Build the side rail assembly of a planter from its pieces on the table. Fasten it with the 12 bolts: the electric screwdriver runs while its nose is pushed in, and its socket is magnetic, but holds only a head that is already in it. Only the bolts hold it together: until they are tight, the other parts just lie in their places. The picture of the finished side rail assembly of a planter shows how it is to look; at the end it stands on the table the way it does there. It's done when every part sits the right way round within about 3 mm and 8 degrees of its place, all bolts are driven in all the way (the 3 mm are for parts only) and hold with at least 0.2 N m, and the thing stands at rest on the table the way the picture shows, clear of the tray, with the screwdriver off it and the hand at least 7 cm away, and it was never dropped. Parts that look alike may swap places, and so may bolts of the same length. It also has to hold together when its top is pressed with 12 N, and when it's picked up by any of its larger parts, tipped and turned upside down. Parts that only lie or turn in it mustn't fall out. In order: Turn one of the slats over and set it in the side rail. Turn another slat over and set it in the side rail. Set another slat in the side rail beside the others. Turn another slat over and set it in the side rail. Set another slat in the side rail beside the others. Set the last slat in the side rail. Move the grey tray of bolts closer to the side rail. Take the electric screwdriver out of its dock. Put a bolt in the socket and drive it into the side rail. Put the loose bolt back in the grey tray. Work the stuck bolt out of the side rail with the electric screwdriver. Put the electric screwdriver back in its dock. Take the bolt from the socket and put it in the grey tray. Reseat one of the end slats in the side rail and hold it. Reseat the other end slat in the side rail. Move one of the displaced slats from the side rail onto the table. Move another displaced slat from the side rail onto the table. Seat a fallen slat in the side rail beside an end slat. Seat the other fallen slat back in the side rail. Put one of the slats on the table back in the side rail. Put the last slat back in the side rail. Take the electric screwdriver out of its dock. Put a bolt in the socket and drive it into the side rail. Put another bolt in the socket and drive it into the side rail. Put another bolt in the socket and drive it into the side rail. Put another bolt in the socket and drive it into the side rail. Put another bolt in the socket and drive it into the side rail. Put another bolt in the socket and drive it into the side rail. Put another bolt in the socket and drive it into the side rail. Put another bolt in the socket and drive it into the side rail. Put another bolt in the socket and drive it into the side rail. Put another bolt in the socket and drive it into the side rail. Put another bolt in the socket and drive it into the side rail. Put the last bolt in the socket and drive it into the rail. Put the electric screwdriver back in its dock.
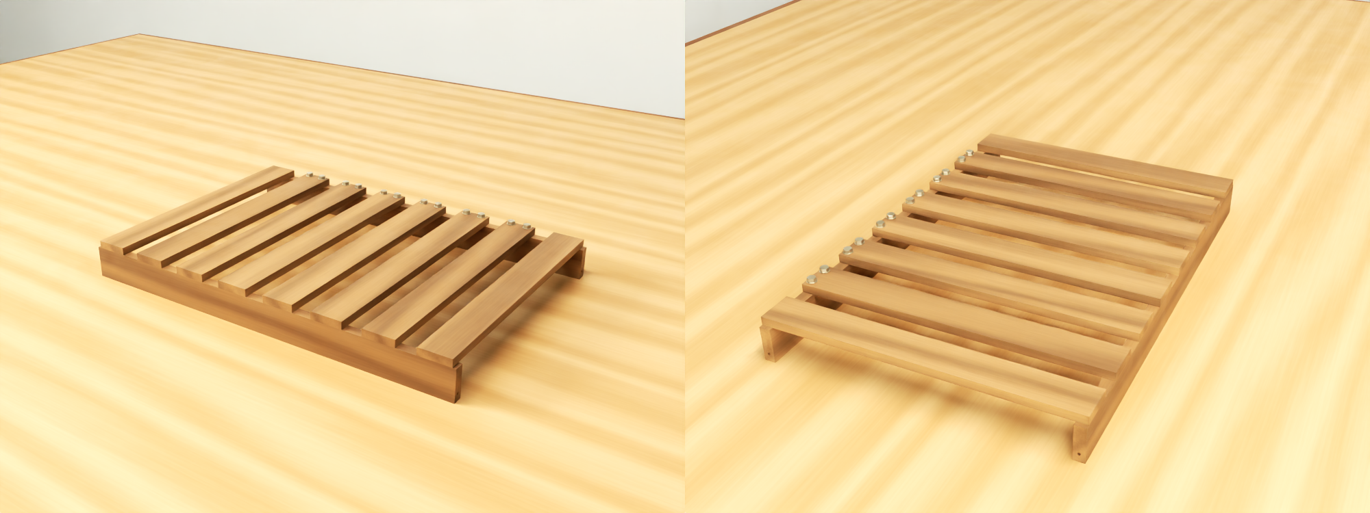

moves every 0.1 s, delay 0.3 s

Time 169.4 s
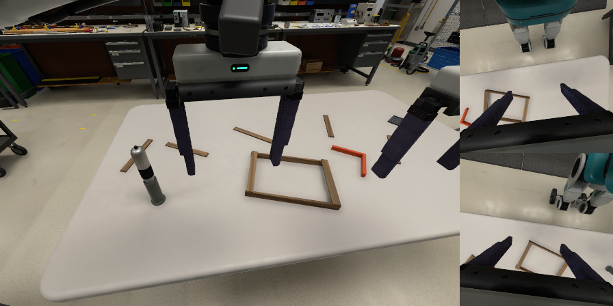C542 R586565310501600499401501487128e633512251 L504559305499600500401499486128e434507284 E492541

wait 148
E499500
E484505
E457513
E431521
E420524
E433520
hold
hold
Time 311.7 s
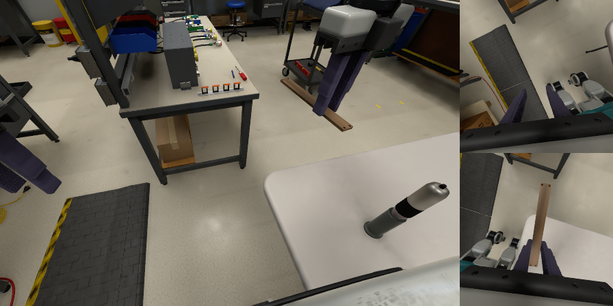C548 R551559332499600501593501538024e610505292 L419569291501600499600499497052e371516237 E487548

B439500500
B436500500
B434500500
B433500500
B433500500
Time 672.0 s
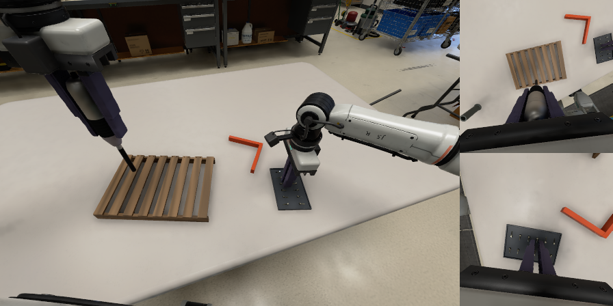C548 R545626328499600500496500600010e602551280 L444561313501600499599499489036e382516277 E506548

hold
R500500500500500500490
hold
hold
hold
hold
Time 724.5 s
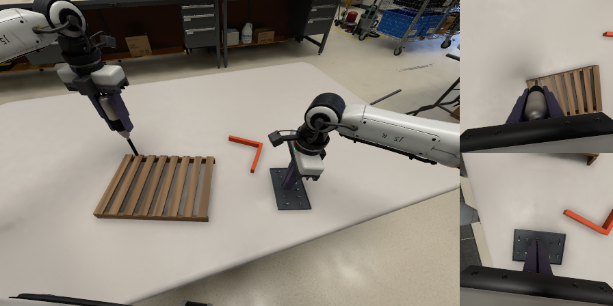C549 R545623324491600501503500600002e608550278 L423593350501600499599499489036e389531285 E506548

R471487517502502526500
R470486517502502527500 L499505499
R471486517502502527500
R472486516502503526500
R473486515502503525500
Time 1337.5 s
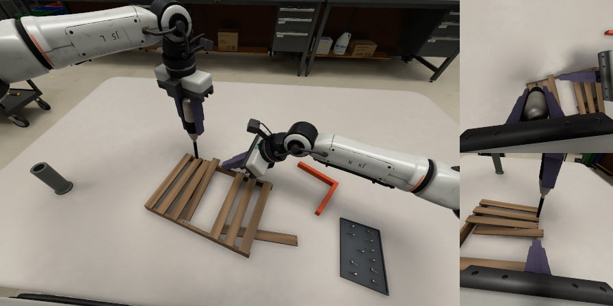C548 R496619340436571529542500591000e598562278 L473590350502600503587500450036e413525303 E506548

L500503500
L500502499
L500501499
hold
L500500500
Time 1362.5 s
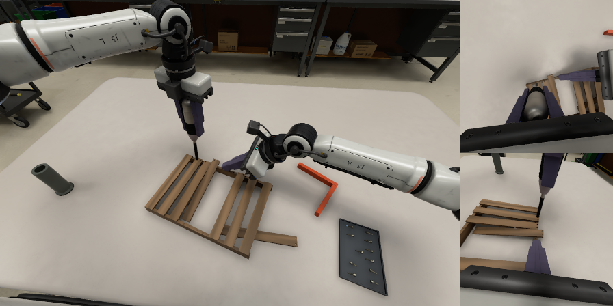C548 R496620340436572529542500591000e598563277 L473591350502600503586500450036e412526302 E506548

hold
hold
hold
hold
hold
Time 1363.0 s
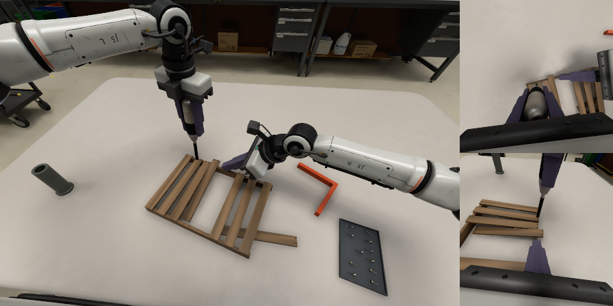C548 R496620340436572529542500591000e598563277 L473591350502600503586500450036e412526302 E506548

hold
hold
hold
hold
hold
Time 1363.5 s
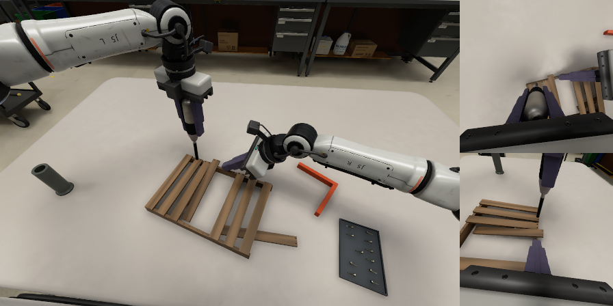C548 R496620340437572529542500591000e598563277 L473591350502600503586500450036e413526302 E506548

hold
hold
hold
hold
hold
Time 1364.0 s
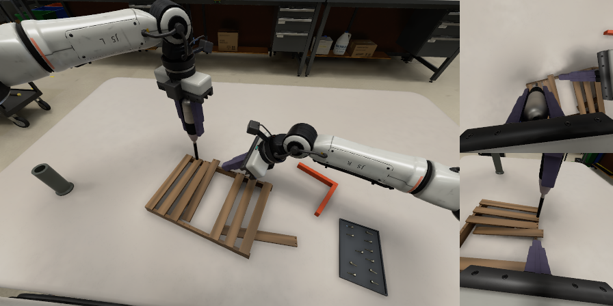C548 R496620340436572529542500591000e598563277 L473591350502600503586500450036e413526302 E506548

hold
hold
hold
hold
hold
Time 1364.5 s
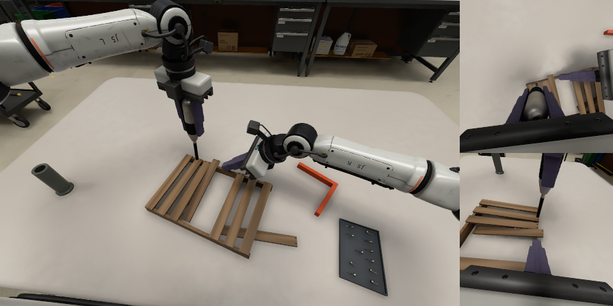C548 R496620340437572529542500591000e598563277 L473591350502600503586500450036e413526302 E506548

hold
hold
hold
hold
hold
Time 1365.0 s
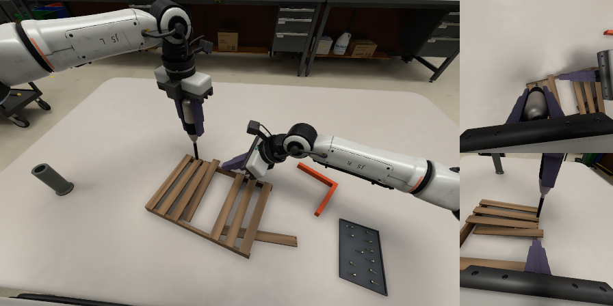C548 R496620340436572529542500591000e598563277 L473591350502600503586500450036e413526302 E506548

hold
hold
hold
hold
hold
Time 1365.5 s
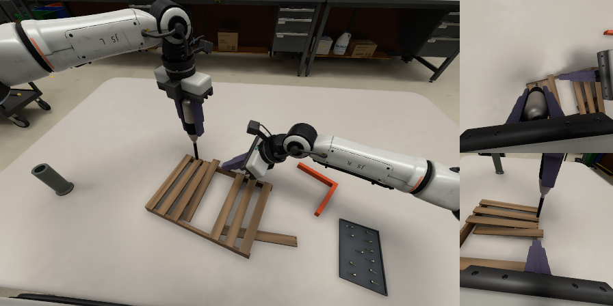C548 R496620340436572529542500591000e598563277 L473591350502600503586500450036e413526302 E506548

hold
hold
hold
hold
hold
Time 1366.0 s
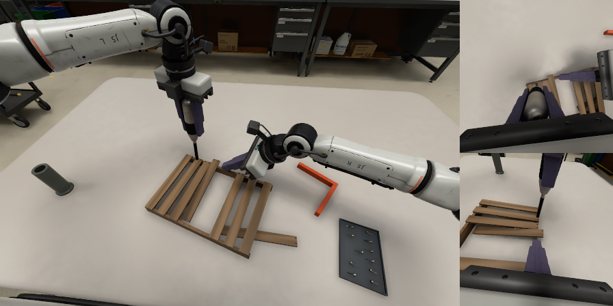C548 R496620340437572529542500591000e598563277 L473591350502600503586500450036e413526302 E506548

hold
hold
hold
hold
hold
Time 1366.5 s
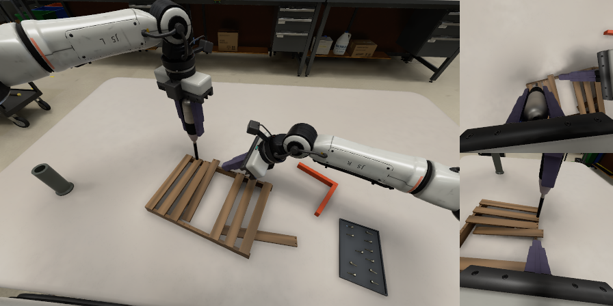C548 R496620340436572529542500591000e598563277 L473591350502600503586500450036e413526302 E506548

hold
hold
hold
hold
hold
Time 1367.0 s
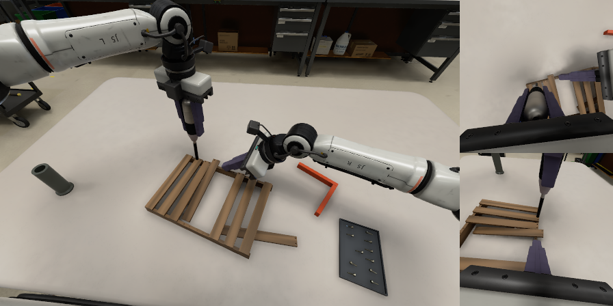C548 R496620340437572529542500591000e598563277 L473591350502600503586500450036e412526302 E506548

hold
hold
hold
hold
hold
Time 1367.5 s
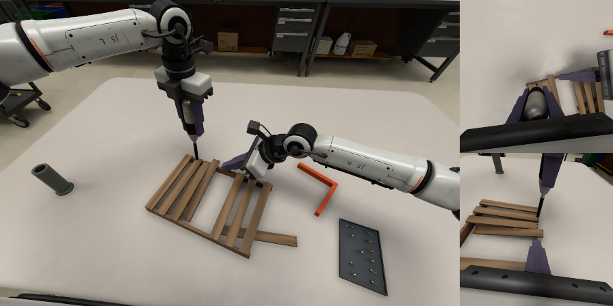C548 R496620340437572529542500591000e598563277 L473591350502600503586500450036e412526302 E506548

hold
hold
hold
hold
hold
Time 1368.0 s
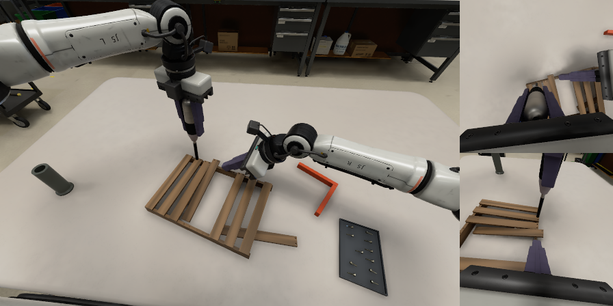C548 R496620340436572529542500591000e598563277 L473591350502600503586500450036e413526302 E506548

hold
hold
hold
hold
hold
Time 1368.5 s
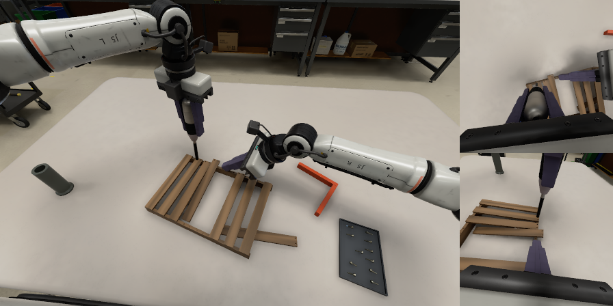C548 R496620340437572529542500591000e598563277 L473591350502600503586500450036e413526302 E506548

hold
hold
hold
hold
hold
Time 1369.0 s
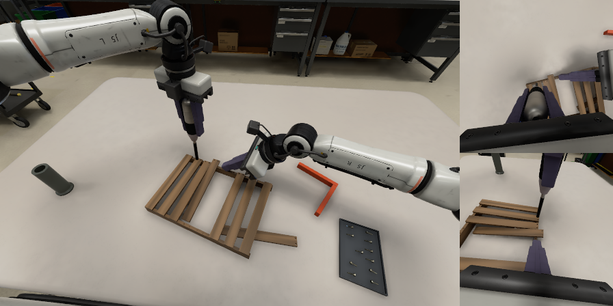C548 R496620340436572529542500591000e598563277 L473591350502600503586500450036e413526302 E506548

hold
L501499500
L501501500
L501504500
L501507500
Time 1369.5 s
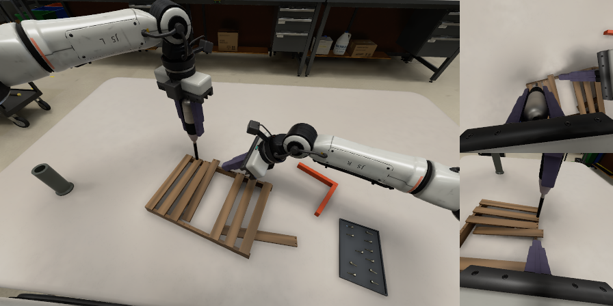C548 R496620340436572529542500591000e598563277 L473591350502600503586500450036e413526302 E506548

L500508499
L500509500
L500509500
hold
hold
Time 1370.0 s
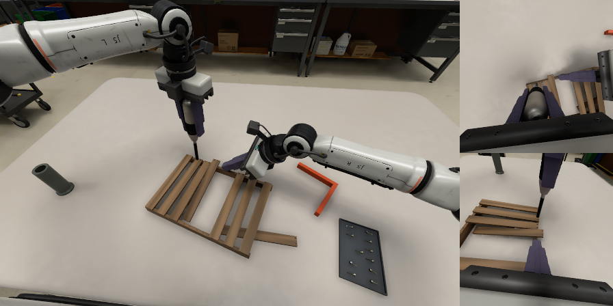C548 R496620340437572529542500591000e598563278 L473591350502600503586500450036e413526303 E506548

hold
hold
hold
hold
hold
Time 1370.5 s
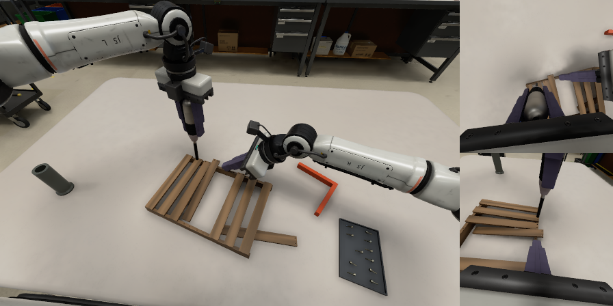C548 R496620340437572529542500591000e598563278 L473592350502600503586500450036e413526303 E506548

hold
hold
hold
hold
hold
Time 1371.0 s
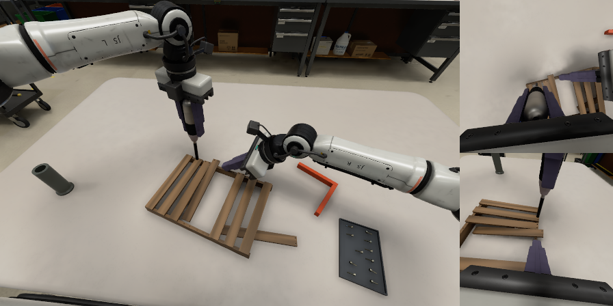C548 R496620340437572529542500591000e598563278 L473592350502600503586500450036e413526303 E506548

hold
hold
hold
hold
hold
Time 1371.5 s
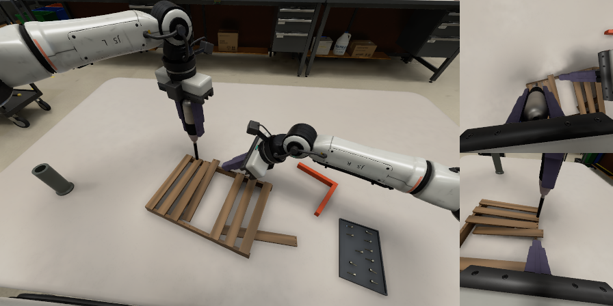C548 R496620340437572529542500591000e598563278 L473592350502600503586500450036e413526303 E506548

hold
hold
hold
hold
hold
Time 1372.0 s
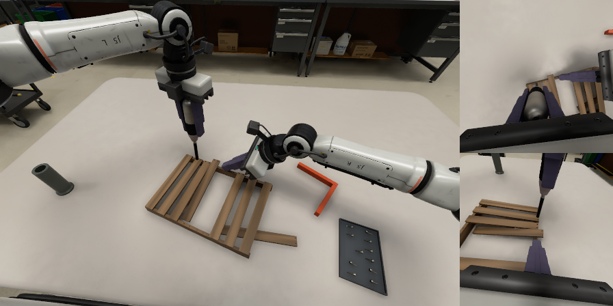C548 R496620340437572529542500591000e598563278 L473592350502600503586500450036e413526303 E506548

L500506500
L500504500
L500502500
L500501500
L500500500
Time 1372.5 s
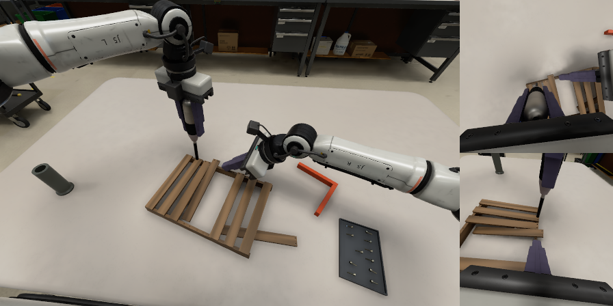C548 R496620340437572529542500591000e598563278 L473591350502600503586500450036e413526303 E506548

L500498500
hold
hold
hold
hold
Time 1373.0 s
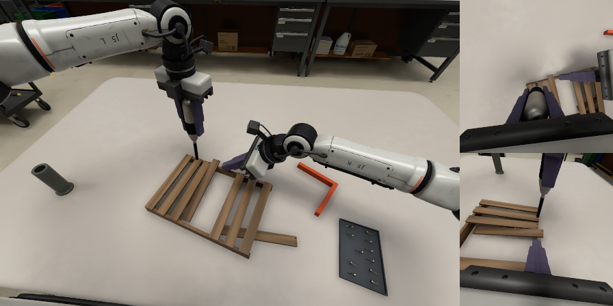C548 R496620340437572529542500591000e598563277 L473591350502600503586500450036e413526302 E506548

hold
hold
hold
hold
hold
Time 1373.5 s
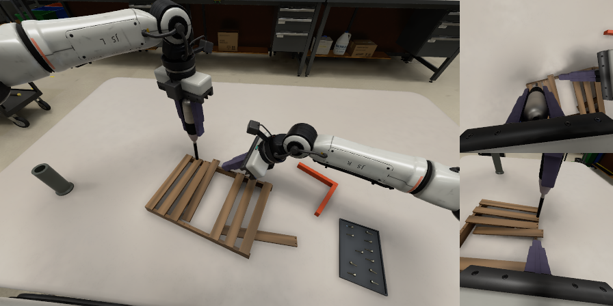C548 R496620340437572529542500591000e598563277 L473591350502600503586500450036e413526302 E506548

hold
hold
hold
hold
hold
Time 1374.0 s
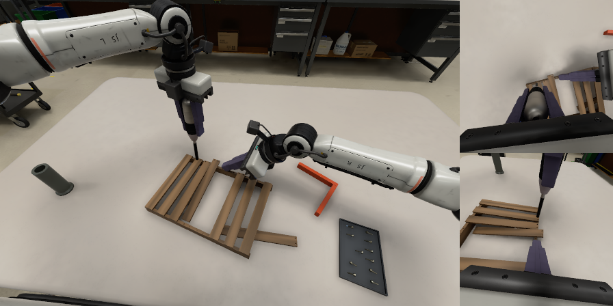C548 R496620340437572529542500591000e598563277 L473591350502600503586500450036e413526302 E506548

hold
hold
hold
L500501499
L500504499
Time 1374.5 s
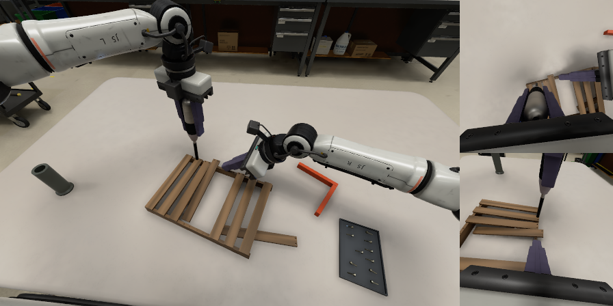C548 R496620340437572529542500591000e598563277 L473591350502600503586500450036e413526302 E506548

L500506499
L500508500
L500509499
hold
L500508499
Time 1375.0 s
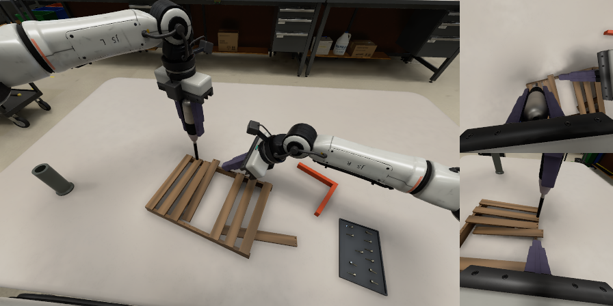C548 R496620340437572529542500591000e598563278 L473591350502600503586500450036e413526303 E506548

hold
hold
hold
hold
hold
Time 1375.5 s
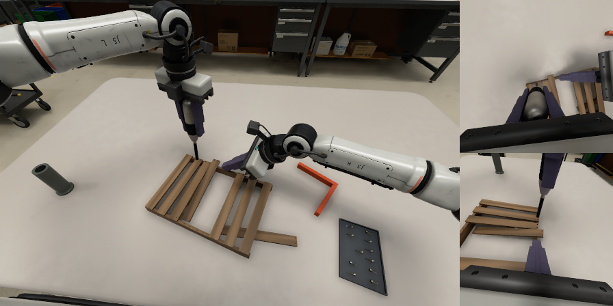C548 R496620340437572529542500591000e598563278 L473591350502600503587500451036e413526303 E506548

hold
hold
hold
hold
hold
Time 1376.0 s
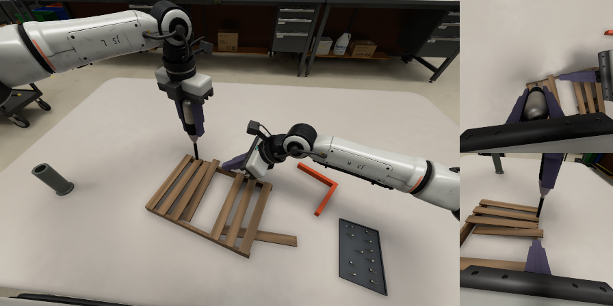C548 R496620340437572529542500591000e598563278 L473591350502600503587500451036e413526303 E506548

hold
hold
hold
hold
hold
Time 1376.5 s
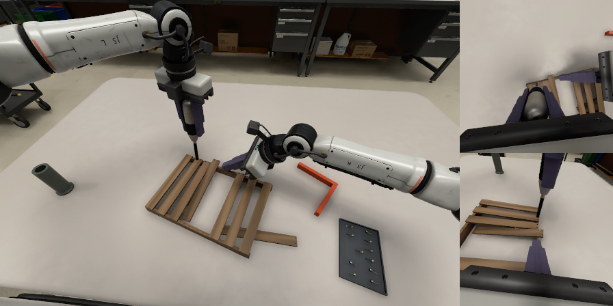C548 R496620340437572529542500591000e598563278 L473591350502600503587500450036e413526303 E506548

hold
hold
hold
L500505499
L500503499
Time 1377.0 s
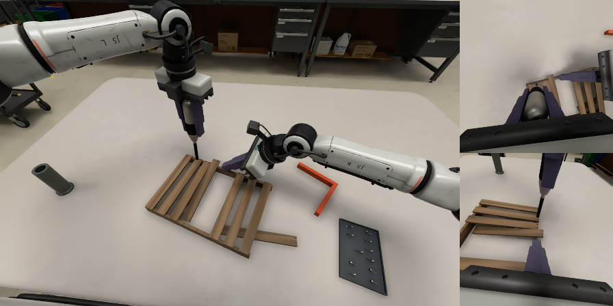C548 R496620340437572529542500591000e598563278 L473591350502600503587500450036e413526303 E506548

L500502499
L500500500
L500499500
L500498499
L500497499
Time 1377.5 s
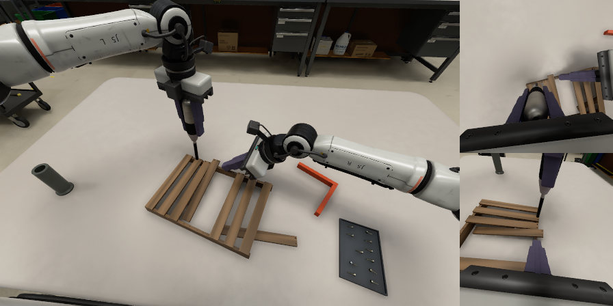C548 R496620340437572529542500591000e598563277 L473591350502600503586500450036e413526303 E506548

hold
hold
hold
hold
hold
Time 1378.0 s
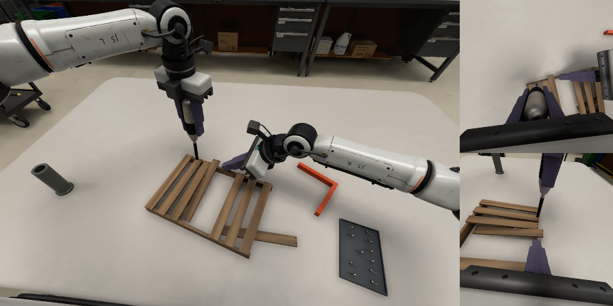C548 R496620340437572529542500591000e598563277 L473591350502600503586500450036e412526302 E506548

hold
hold
hold
hold
hold
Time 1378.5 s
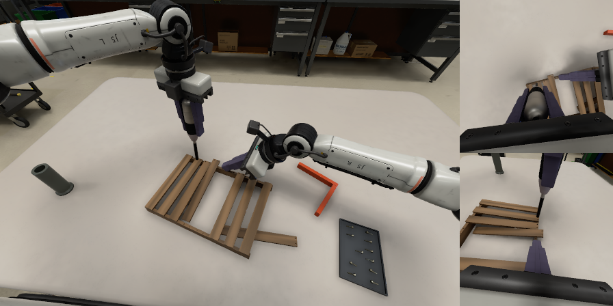C548 R496620340437572529542500591000e598563277 L473591350502600503586500450036e412526302 E506548

hold
hold
hold
hold
hold
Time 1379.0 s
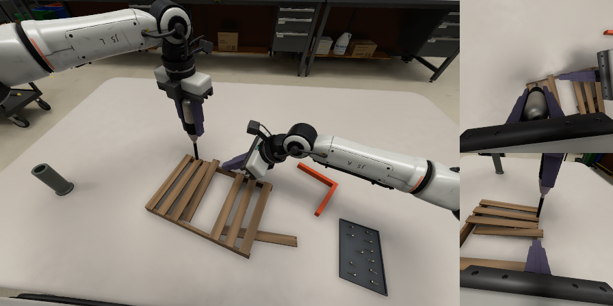C548 R496620340437572529542501591000e598563277 L473591350502600503586500450036e412526302 E506548

L501499500
L501502500
L501504500
L500506500
L500508500
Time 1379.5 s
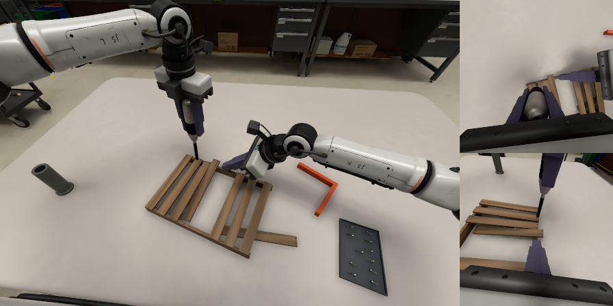C548 R496620340437572529542500591000e598563277 L473591350502600503586500450036e413526302 E506548

hold
L500508500
L500508500
hold
hold
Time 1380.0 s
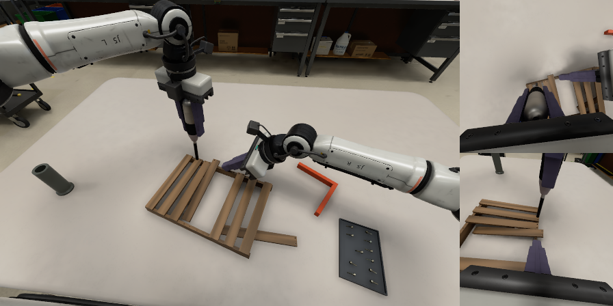C548 R496620340437572529542500591000e598563278 L473591350502600503586500450036e413526303 E506548

hold
hold
hold
hold
hold
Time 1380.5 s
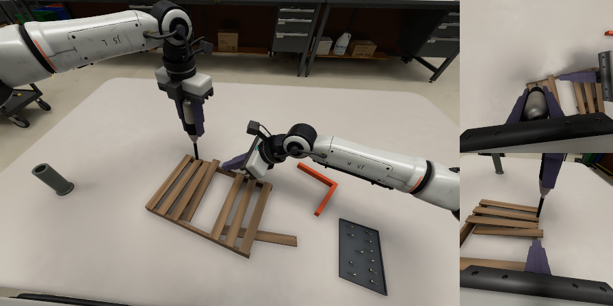C548 R496620340437572529542500591000e598563278 L473591350502600503587500450036e413526303 E506548

hold
hold
hold
hold
hold
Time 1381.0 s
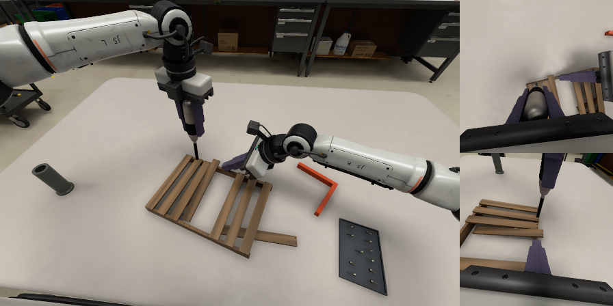C548 R496620340437572529542500591000e598563278 L473591350502600503587500450036e413526303 E506548

hold
hold
hold
hold
hold
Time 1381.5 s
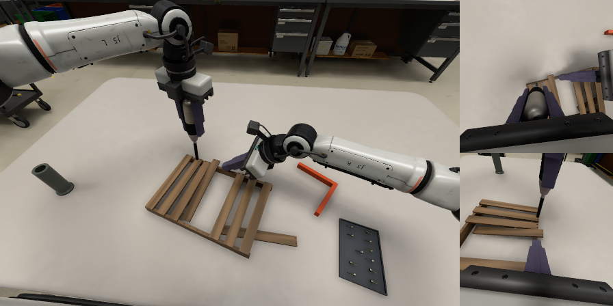C548 R496620340437572529542500591000e598563278 L473591350502600503586500450036e413526303 E506548

L500506500
L500504500
L500502500
L500501500
L500500500
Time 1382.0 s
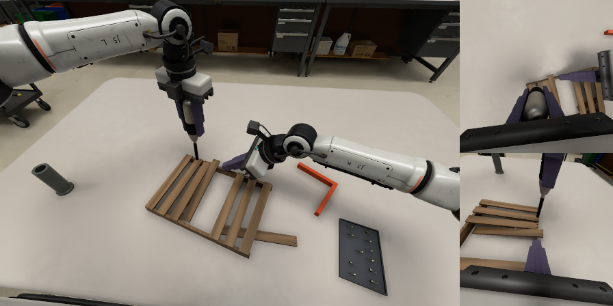C548 R496620340437572529542500591000e598563278 L473591350502600503586500450036e413526303 E506548

L500498500
hold
hold
L500497500
hold
